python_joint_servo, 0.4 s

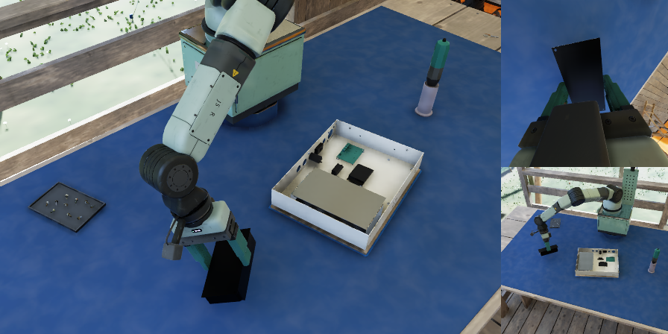R joints 29 68 -38 77 -111 -64 -41, 434 -428 98, 29 23 -93, 72 59 37, 69. Camera 876 -760 830, -55 49 -68, 67 74 0
arm.servo_j([0.508, 1.189, -0.669, 1.345, -1.943, -1.114, -0.708])
arm.gripper.move(0.069)

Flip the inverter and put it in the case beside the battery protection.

arm.servo_j([0.601, 1.169, -0.500, 1.424, -1.782, -1.189, -0.884])
arm.gripper.move(0.059)
